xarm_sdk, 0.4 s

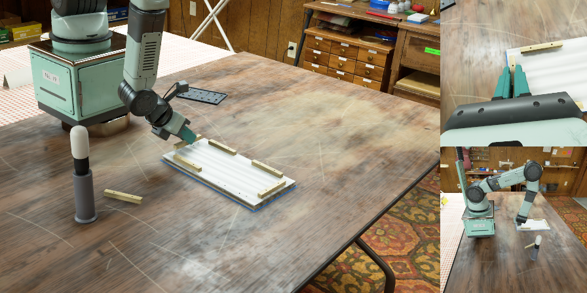R 308 63 46, 4 72 -70, 100 -3 3, 10. Camera 1155 -823 655, -57 68 -46, 75 66 5
arm.set_servo_cartesian([307.8, 63.2, 46.4, 177.8, -45.7, 89.7])
arm.set_gripper_position(93)

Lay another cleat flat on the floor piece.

arm.set_servo_cartesian([307.4, 64.2, 41.2, 177.8, -45.6, 89.8])
arm.set_gripper_position(0)
